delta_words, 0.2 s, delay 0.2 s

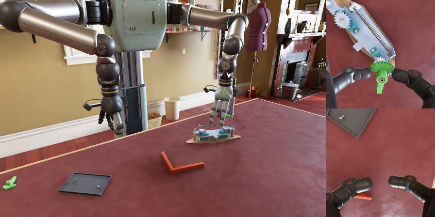R -189 352 709, 0 100 0, -54 -1 84, 23, tips 0 -21 129, 23 101 131, 0 19 130, -23 101 131. L 269 378 906, 0 100 0, 54 0 84, 30, tips 0 26 130, 23 -89 140, 0 -22 129, -23 -89 140. Base. Camera 1256, -1 35 94, 100 2 0

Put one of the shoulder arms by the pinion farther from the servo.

R right 0 open 1t500500500i500502498m500500500r500503497 L right 36 down 12 near 2 ccw 28 close 15t500490496i500499500m500514493r500500500 B500500500
